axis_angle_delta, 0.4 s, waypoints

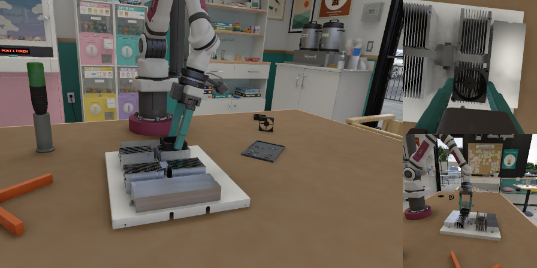R 348 -46 76, -2 -25 -97, -100 9 0, 52. Camera 949 -277 298, -85 43 -30, 43 90 5

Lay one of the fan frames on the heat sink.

position: 0.0 0.1 -0.1; rotation: 0.63 0.78 -0.02 0.5; gripper: 4.2
